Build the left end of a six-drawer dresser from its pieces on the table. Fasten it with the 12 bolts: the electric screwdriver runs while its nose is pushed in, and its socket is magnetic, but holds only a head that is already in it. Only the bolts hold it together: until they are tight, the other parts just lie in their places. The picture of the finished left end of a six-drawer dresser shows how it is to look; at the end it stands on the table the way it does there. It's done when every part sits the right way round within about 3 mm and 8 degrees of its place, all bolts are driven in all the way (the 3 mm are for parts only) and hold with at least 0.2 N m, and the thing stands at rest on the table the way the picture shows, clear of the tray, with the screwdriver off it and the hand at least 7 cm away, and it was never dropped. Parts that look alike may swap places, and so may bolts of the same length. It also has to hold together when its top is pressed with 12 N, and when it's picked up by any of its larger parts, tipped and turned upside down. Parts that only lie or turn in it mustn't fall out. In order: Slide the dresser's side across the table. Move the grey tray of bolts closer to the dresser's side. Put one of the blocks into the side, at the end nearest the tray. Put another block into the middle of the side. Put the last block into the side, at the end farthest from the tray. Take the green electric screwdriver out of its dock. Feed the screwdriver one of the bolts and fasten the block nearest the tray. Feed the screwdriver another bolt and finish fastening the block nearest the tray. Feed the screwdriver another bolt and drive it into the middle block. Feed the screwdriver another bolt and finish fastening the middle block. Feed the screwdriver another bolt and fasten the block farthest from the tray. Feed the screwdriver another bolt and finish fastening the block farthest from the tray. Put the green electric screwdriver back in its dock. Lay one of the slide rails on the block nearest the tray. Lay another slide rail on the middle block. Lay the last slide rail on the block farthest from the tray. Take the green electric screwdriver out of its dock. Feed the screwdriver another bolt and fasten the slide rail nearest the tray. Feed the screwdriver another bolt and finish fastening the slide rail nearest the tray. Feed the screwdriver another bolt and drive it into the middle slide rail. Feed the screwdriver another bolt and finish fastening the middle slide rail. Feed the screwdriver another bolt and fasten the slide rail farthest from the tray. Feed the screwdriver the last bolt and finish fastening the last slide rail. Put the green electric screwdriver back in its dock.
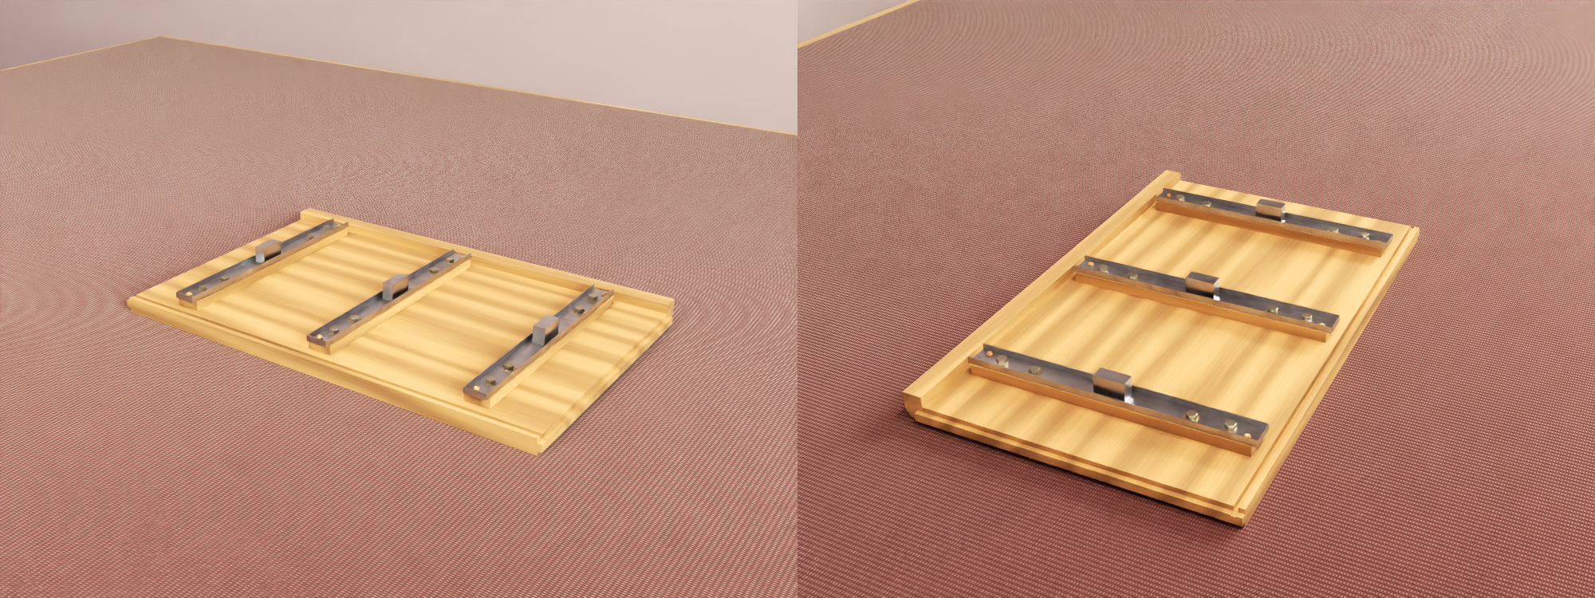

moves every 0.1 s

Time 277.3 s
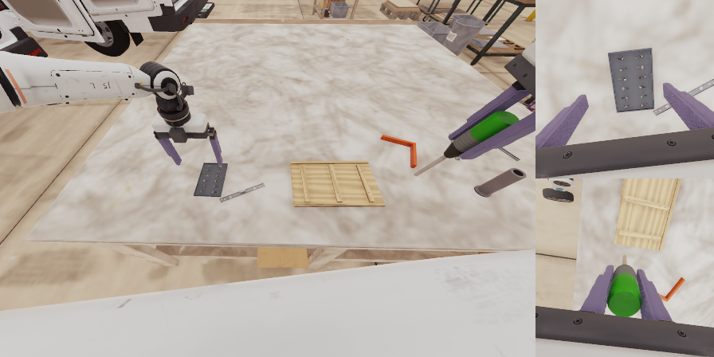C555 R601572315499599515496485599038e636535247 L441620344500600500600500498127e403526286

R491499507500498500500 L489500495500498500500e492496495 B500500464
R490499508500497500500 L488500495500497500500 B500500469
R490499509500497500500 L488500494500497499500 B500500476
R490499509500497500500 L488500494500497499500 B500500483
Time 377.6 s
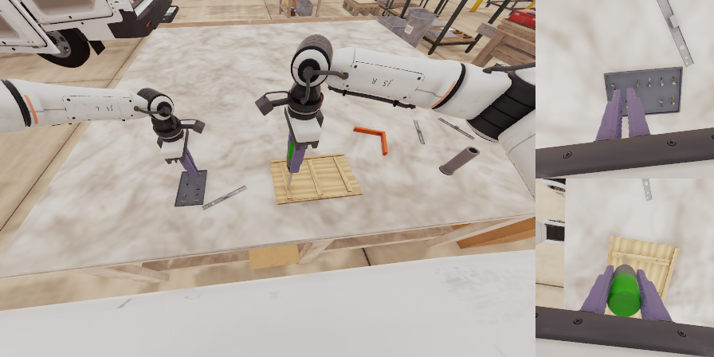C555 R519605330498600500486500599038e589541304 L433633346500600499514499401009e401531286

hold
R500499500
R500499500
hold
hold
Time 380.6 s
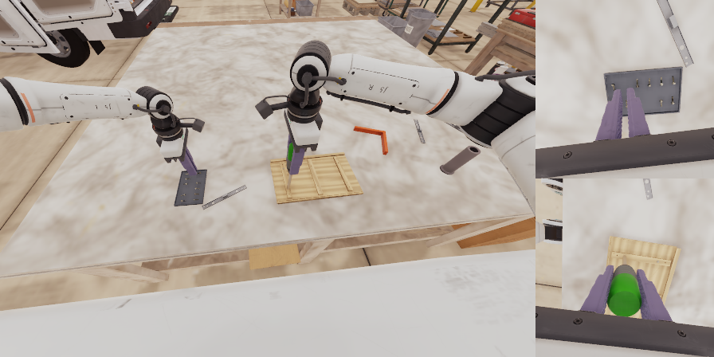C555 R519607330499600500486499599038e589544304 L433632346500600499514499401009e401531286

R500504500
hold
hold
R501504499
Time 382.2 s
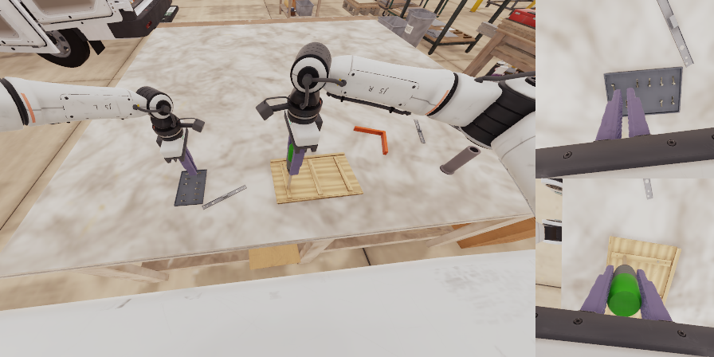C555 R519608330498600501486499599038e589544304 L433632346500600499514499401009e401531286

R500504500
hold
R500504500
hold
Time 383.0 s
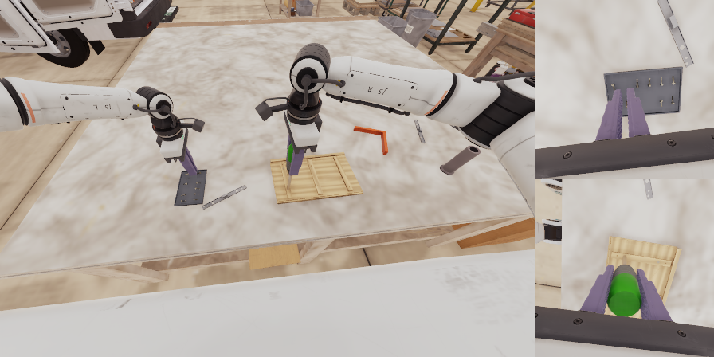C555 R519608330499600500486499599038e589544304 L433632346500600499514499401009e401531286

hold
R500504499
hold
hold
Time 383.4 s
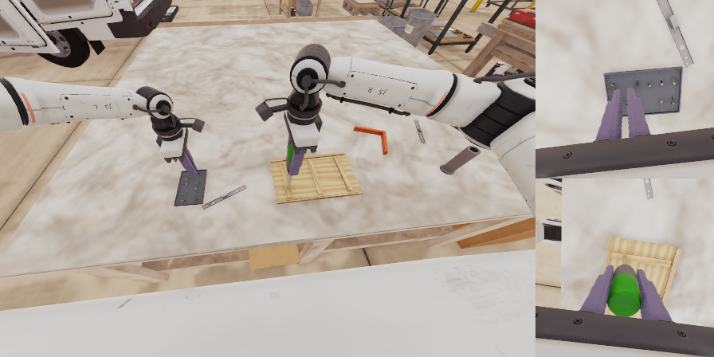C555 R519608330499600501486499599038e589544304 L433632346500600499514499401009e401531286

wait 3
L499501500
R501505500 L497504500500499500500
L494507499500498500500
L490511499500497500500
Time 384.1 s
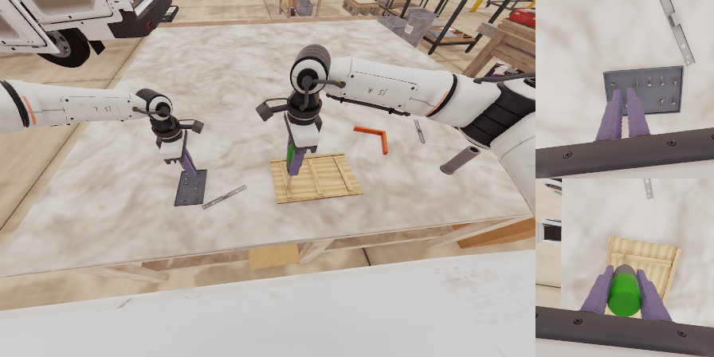C555 R519608330498600501486499599038e589545304 L432634345500600499515499401009e401531286

L488513498500497500500e493512496
Re501501499 L491513498500498500500
L495512499500498500500e498508499
Re501499499 L498509501
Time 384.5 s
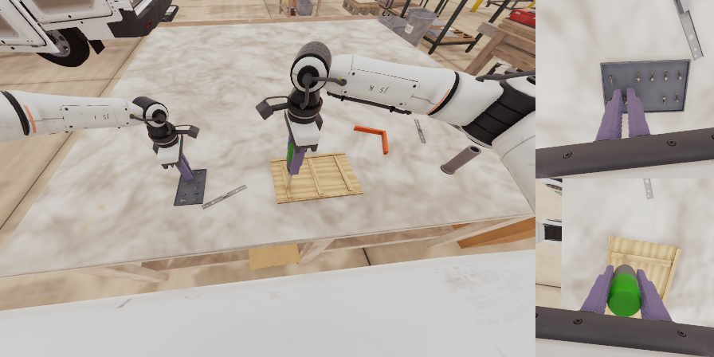C555 R519607330498600501486499599038e589544304 L428638345500600499519499402009e399534285

R500504500 L499509500e500507500
Re500500499 L500504502
R500505500 L500505499e500504500
hold
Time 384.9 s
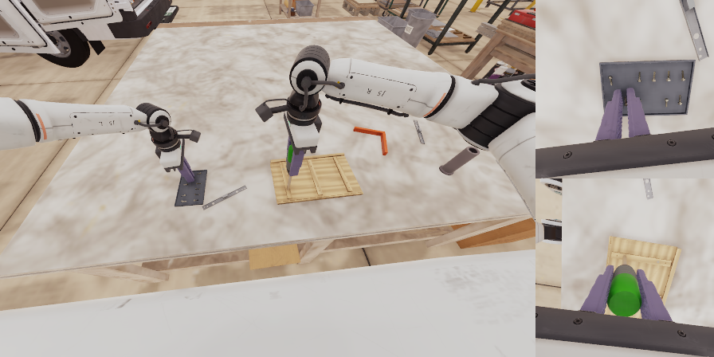C555 R519609330499600501486499599038e588545304 L428642345500600499519499402009e399537286

hold
L500501500
R501505500 L500501500500500500491
hold
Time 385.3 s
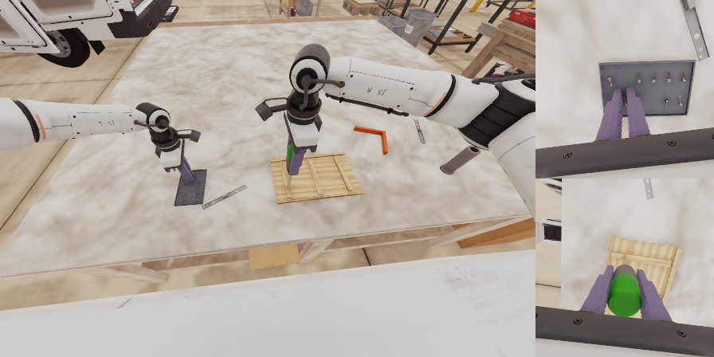C555 R519608330499600501486499599038e589545304 L428642345500600499519499402009e399537285

hold
hold
hold
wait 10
R500504499
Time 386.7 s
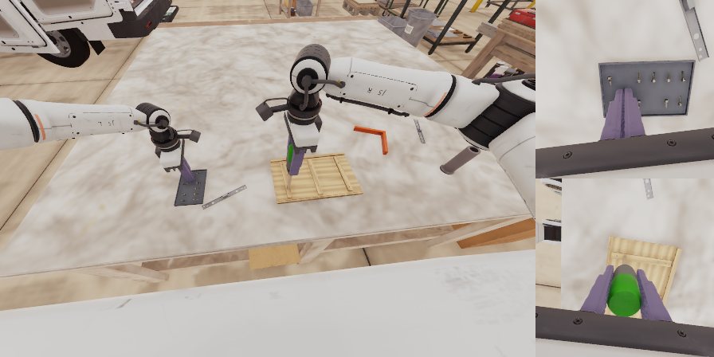C555 R519608330498600501486499599038e589545304 L428642345500600499519499402002e399537285

R500499499
R500495499
R500497500
R500497500
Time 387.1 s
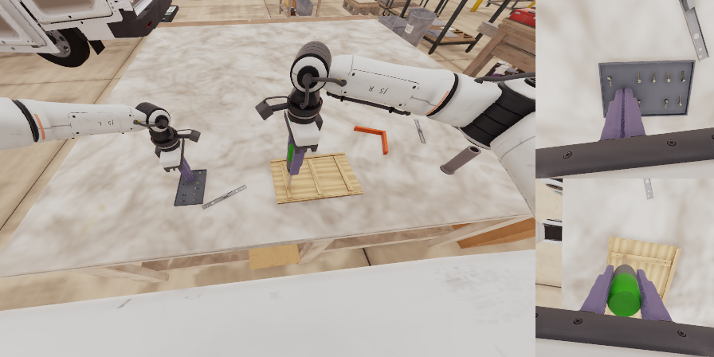C555 R519607330499600501486499599038e589544304 L428642345500600499519499402002e399537285

hold
hold
hold
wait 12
R499498505496500500500
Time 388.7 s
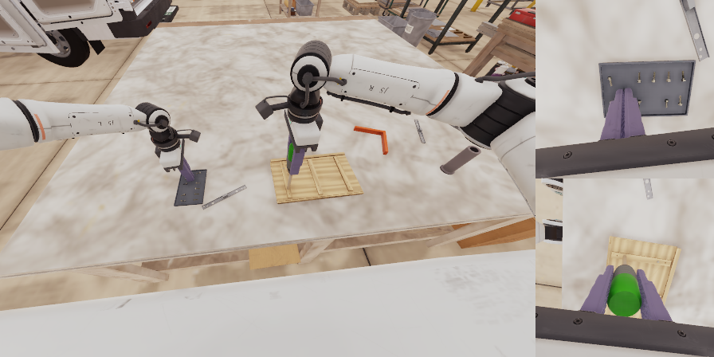C555 R519607330499600501486499599038e589544304 L428642345500600499519499402002e399537285

R499498513489500499500
R498499518485500498500
R496500519484500497500
R496502519485500497500 L500500500
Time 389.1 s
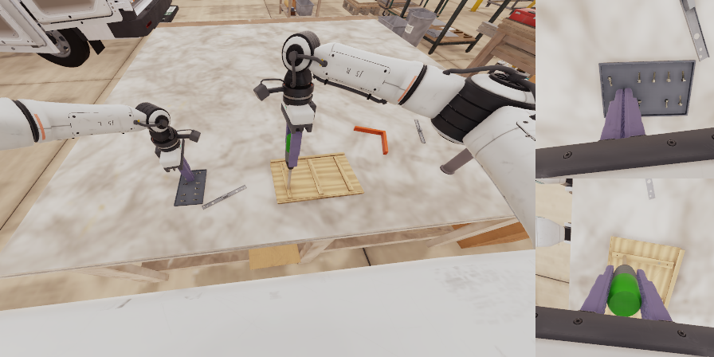C555 R518607337501598478487522597038e576544307 L428642345500600499519499402002e399537285

R497504517487500498500 L500497500
R498503514489500499500 L501494500500501500500
R500497508494500499500 L506490498500505498500
R499489504 L513488495499510494500
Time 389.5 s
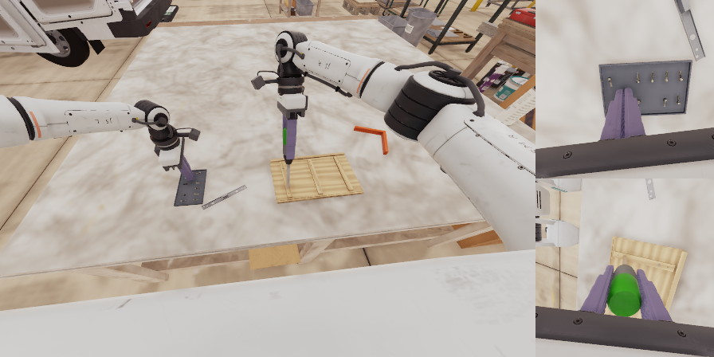C555 R517608342503592461487539591038e560544309 L429639344501600499516499401002e398536284

R497479503503499500500 L523487491499518490500
R492472503505499500500e502481501 L534489487500526486500
R484467503508500501500e505473501 L544492484502533482500
R478463501511500502500 L549493482504537479500
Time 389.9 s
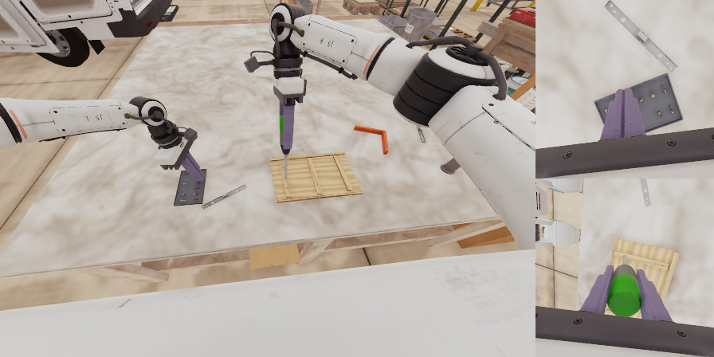C555 R513598344503595469486531594038e561537309 L444635339520598495477500403002e395538282

R475461499514500502500 L548493483508537477500
R474463497514501502500 L546494484511535477500
R474462497514500502500 L544492487514533477500
R478466498512500502500 L543492489517532477500
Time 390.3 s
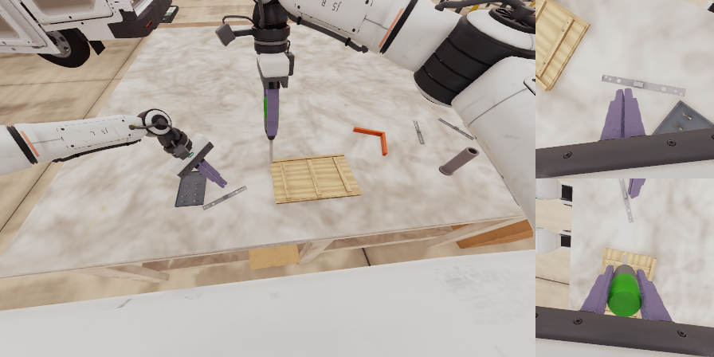C555 R502582343500600491486509599038e562528309 L465633332549587490434529430002e392548279

R484475499509500502500 L540490491520529477500
R490484500505500501500 L537488493523526477500
R496492500502500500500 L533486496526524478500
R499497500 L530485499529522479500
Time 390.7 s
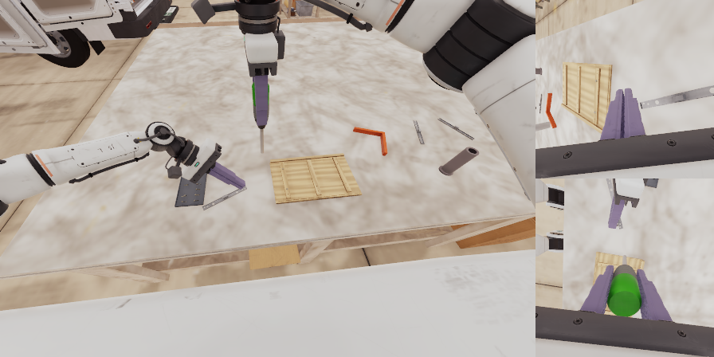C555 R497574343499600500486500599038e561523308 L482627328572569492431569477002e390559275

L527483501532519480500
L524482503535516480500
L519482507539513481500
L515482510542510483500
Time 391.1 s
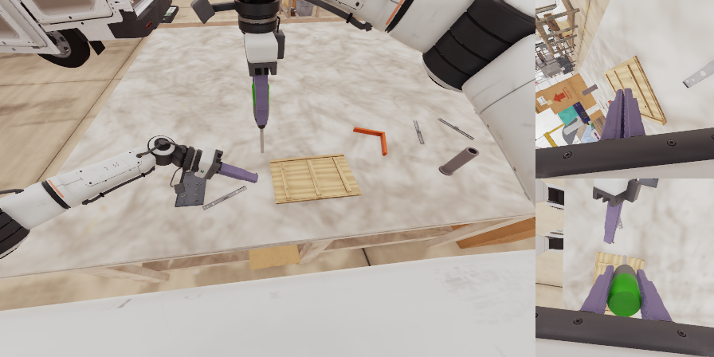C555 R497574343499600500486500599038e561523308 L493619329589546502456583535002e390572268

L510485512544506487500
L506489514545503490500
L501495516545500493500
L497500517543497496500
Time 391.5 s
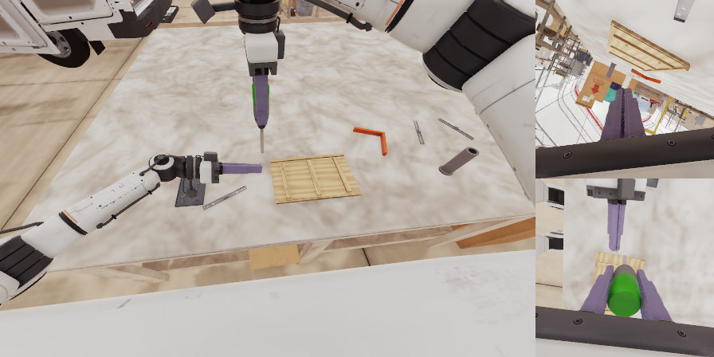C555 R497574343499600500486500599038e561523308 L495614335595523521471546584002e394586258

L495502516538495498500
L496503515531494500500
L499501511522495501500
L502499507513497501500
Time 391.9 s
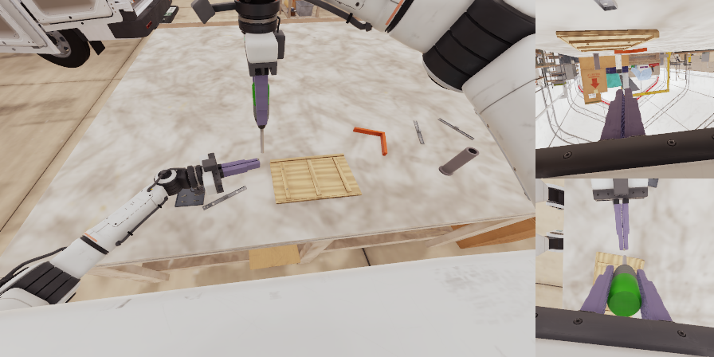C555 R497574343499600500486500599038e561523308 L494616341593508536464504593002e401596251

L504497504506498501500
L503497502
L502498501
hold
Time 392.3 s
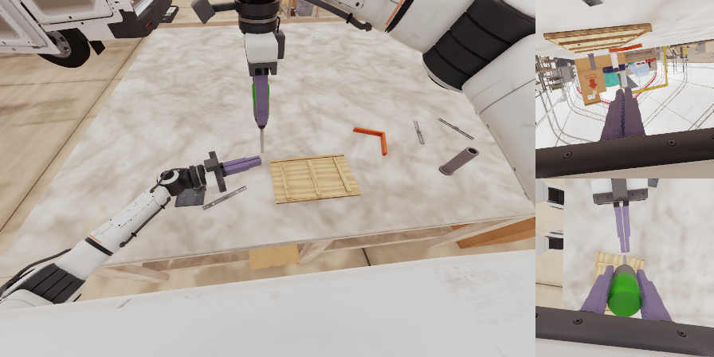C555 R497574343499600500486500599038e561523308 L495615342592507538462498593002e402597251

hold
hold
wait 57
L501498499500500500509
L503495499
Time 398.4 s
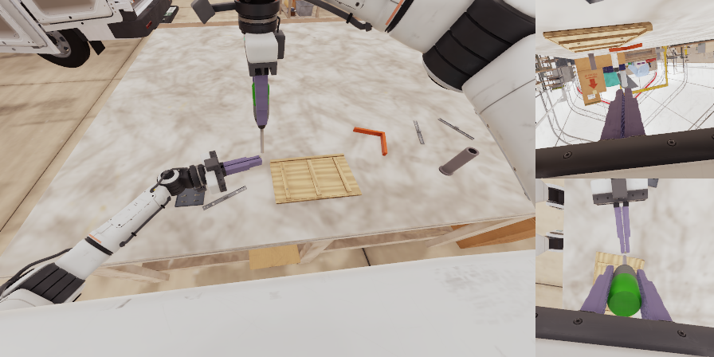C555 R497574343499600500486500599038e561523308 L495614342592507538462499593002e402597251

L504493500
L505492500
L504491500
L502492500
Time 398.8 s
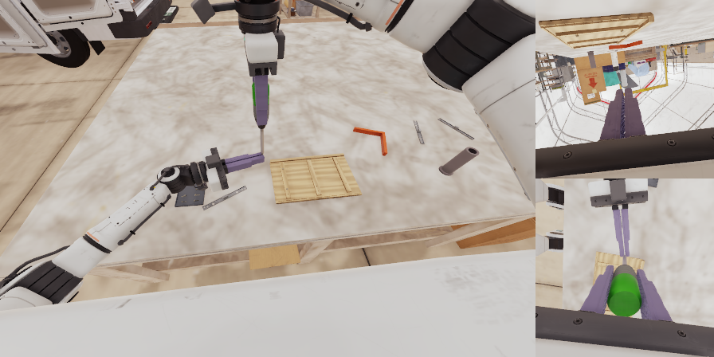C555 R497574343499600500486500599038e561523308 L497610342592507538462499593002e401596252

L500494500
L500494499
L500494499
L500493500
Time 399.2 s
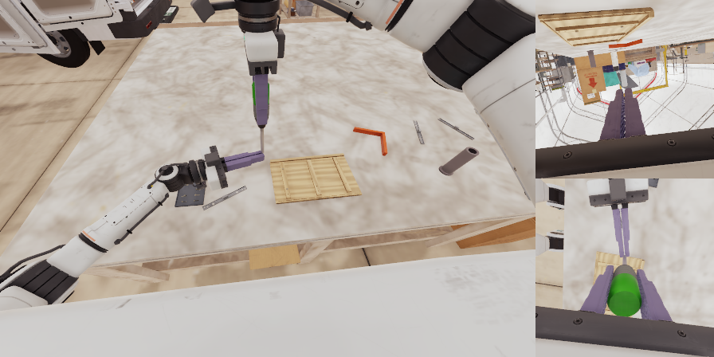C555 R497574343499600500486500599038e561523308 L497608342592508538462499593003e400595252

L500493500
L500493500501501499509
L500494500
hold
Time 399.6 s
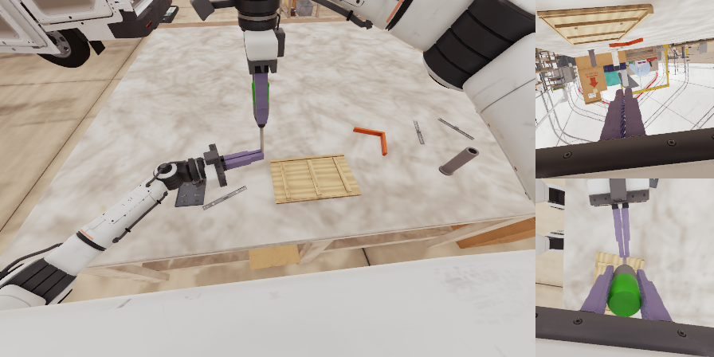C555 R497573343499600500486500599038e561523308 L497607342593508537463498593002e399594252

hold
hold
hold
hold
L500498500500500499500
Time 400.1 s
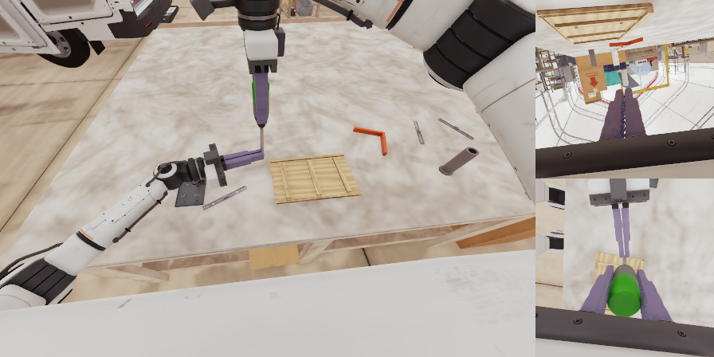C555 R497573343499600500486500599038e561523308 L497607342593508537463498593003e399594252

hold
hold
hold
hold
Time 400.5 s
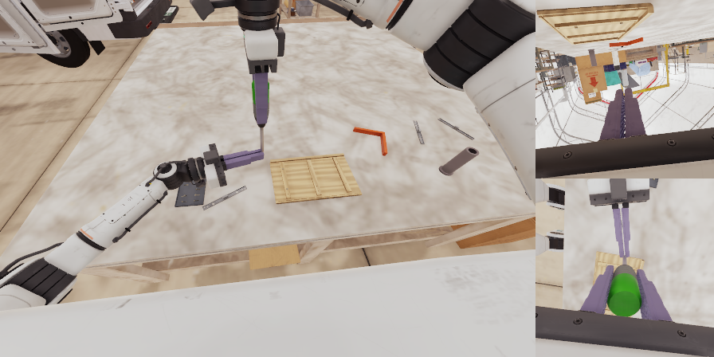C555 R497573343499600500486500599038e561523308 L497607342593508537463498593003e399594252

hold
hold
L500497500
hold
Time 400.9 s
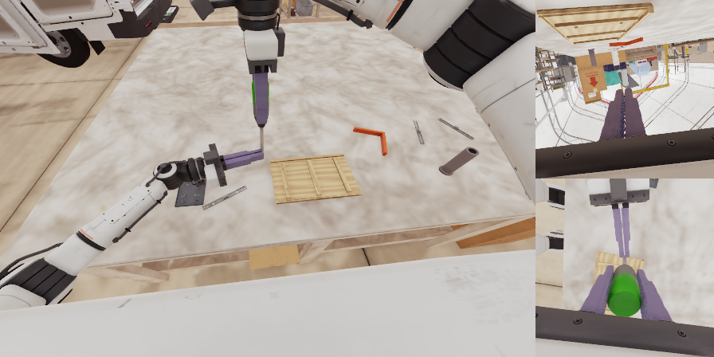C555 R497573343499600500486500599038e561523308 L497607342593507537463499593003e399594252

L500499500
L500503500501500499509
L501505500e501504500
Re502499499 L501504500
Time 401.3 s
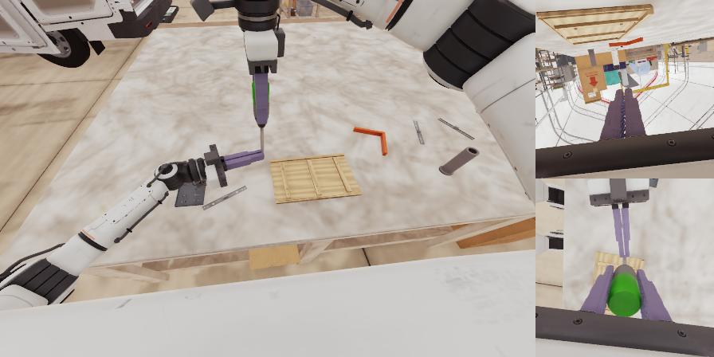C555 R497574343499600500486500599038e560523308 L497607342593507537463498593003e399594252

L500502500500499500514
L500501500499500500507
L500504499499500500497
L499505500
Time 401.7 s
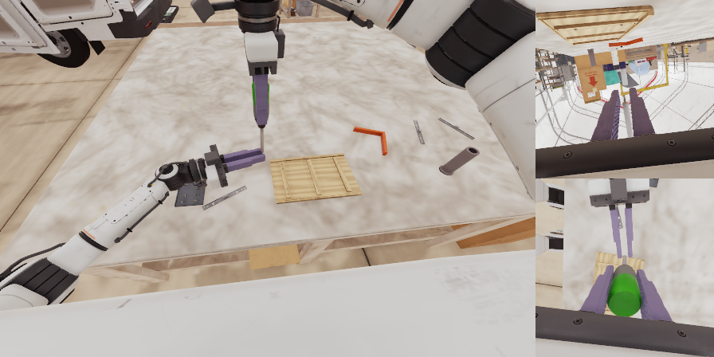C555 R497574343499600500486500599038e561522308 L497608342593507537463499593017e400594252

L499507499
L499510499500500501496
L500512499
L501510500
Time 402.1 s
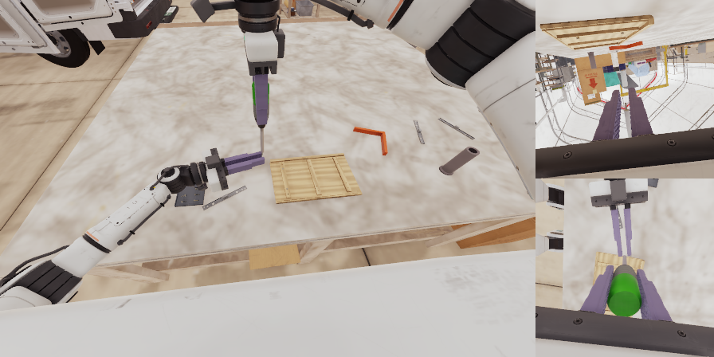C555 R497574343499600500486500599038e561522308 L497612342592507538462499593014e401596252

L501506500
L500503500
L499501500500500500497
hold
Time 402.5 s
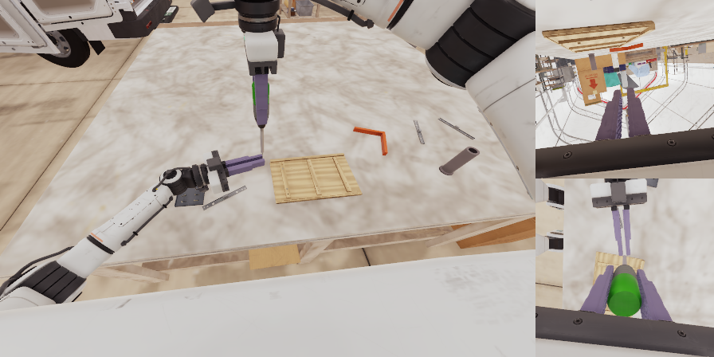C555 R497574343499600500486500599038e561522308 L497614342592507537463499593009e402596251

L500500500
hold
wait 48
R503500501 L498500499
R507502502 L496500498
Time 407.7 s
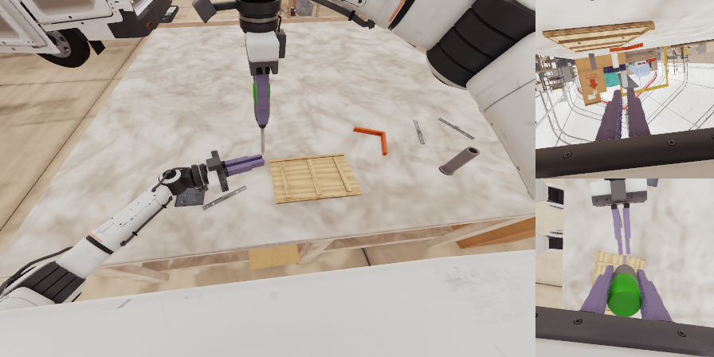C555 R498574343499600500486500599038e561522308 L496614342592507537463499593009e402596251

R514506504 L489502496499500503500
R521509506 L481504494498501508500
R529512509 L472507492496502515500
R535515510 L464511491493502522500
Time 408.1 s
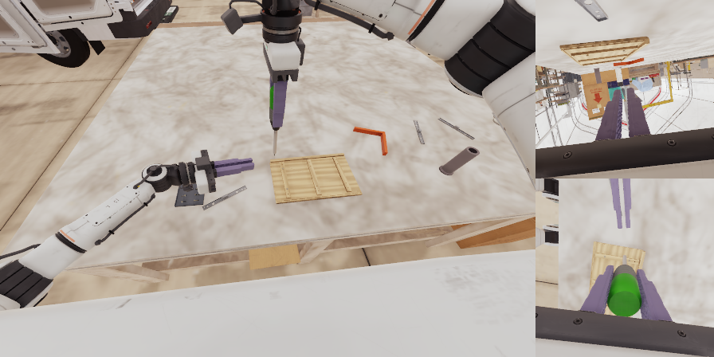C555 R508579347499600500486499599038e569525308 L486617339590525535464497593009e393590251

R537517510 L457515489491502529500
R536517510 L451518486490503534500
R536517510 L447520485489503535500
R537516511 L445520486488503536500
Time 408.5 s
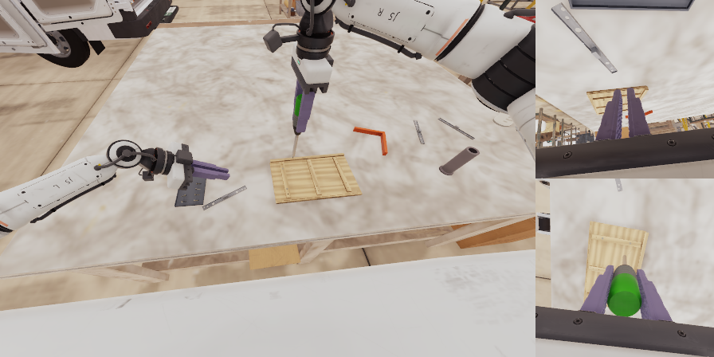C555 R525588351498600500486500599038e582530306 L464625333566570525470494595009e378567255

R537516511 L444518487488503537500
R536517511 L443514487488503537500
R530516508 L444512487488503537500
R523514506 L444510487488503537500
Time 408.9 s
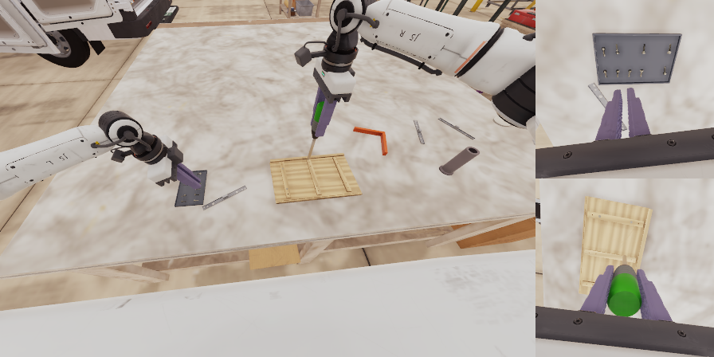C555 R539595355498600500486500599038e591534303 L439631328518598509477495597009e379556263

R516511504 L449507487489503533500
R509508502 L456505489491503528500
R503504500 L468504491493502521500
R501502500 L479503494495501514500
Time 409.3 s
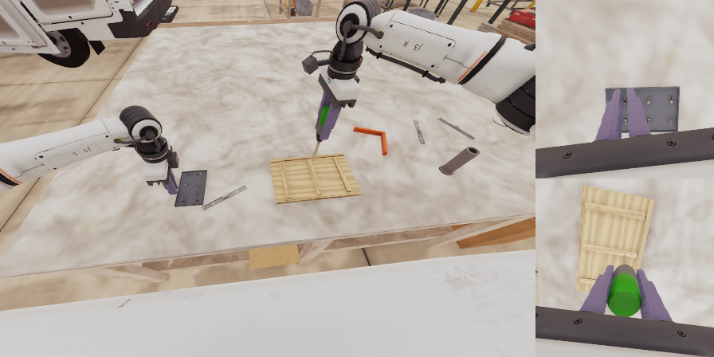C555 R543599356499600500486500599038e594536302 L421633324481598498481499598009e384553271

R500501500 L490502496497501508500
hold
hold
hold
hold
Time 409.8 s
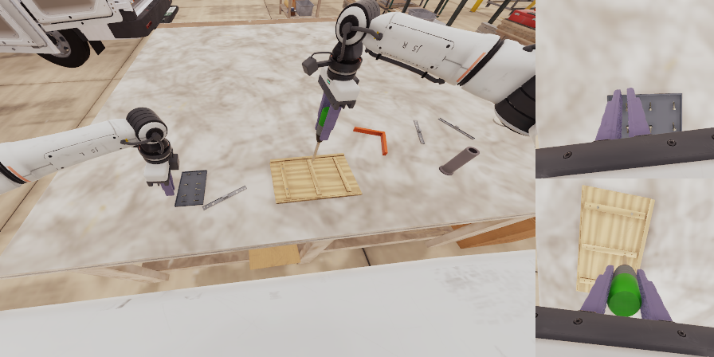C555 R543599356499600500486500599038e594536302 L419633323476597496481499598009e386553272

R500499500501500501500
hold
R500499499500500500500
hold
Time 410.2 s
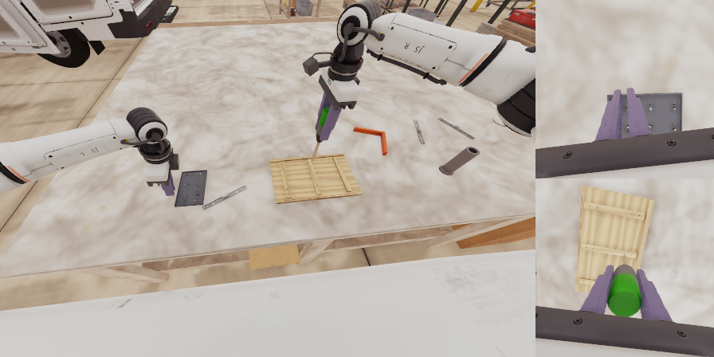C555 R543600356498600501486499599038e595536301 L419633323476597496481499598009e386553272

hold
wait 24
R500500500
R500504500
R500508500
